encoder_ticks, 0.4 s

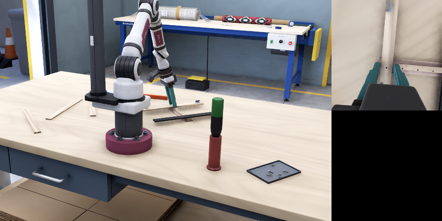R joints -11 44 102 -35 32 67, 449 37 34, 19 -17 -97, -65 -76 1, 31. Camera -1171 -719 600, 85 42 -32, 44 -90 2
1923,2548,3212,1652,2407,2809,31

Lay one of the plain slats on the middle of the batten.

1890,2478,3222,1694,2479,2697,31
